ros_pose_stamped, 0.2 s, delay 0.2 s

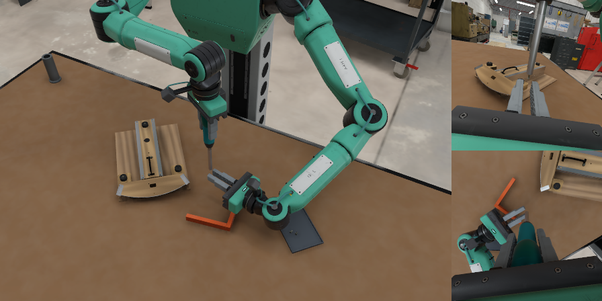R 563 223 288, -1 0 -100, -50 -87 1, 34. L 563 236 113, -18 -98 0, -98 18 0, 12. Base. Camera 1224 630 1034, -60 -33 -73, -47 88 0
right_pose: {position: {x: 0.5626, y: 0.2228, z: 0.2877}, orientation: {x: 0.966, y: -0.258, z: -0.005, w: 0.002}}
right_gripper: {position: 0.0340}
left_pose: {position: {x: 0.5627, y: 0.2358, z: 0.1126}, orientation: {x: 0.453, y: -0.542, z: 0.455, w: 0.542}}
left_gripper: {position: 0.0123}
base: {forward: 0.0000, left: 0.0000, turn_left: 0.000}

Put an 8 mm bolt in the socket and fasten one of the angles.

right_pose: {position: {x: 0.5843, y: 0.1582, z: 0.2997}, orientation: {x: 0.966, y: -0.258, z: -0.005, w: 0.002}}
right_gripper: {position: 0.0012}
left_pose: {position: {x: 0.5835, y: 0.2750, z: 0.1123}, orientation: {x: 0.484, y: -0.542, z: 0.426, w: 0.539}}
base: {forward: 0.0000, left: 0.0000, turn_left: 0.001}
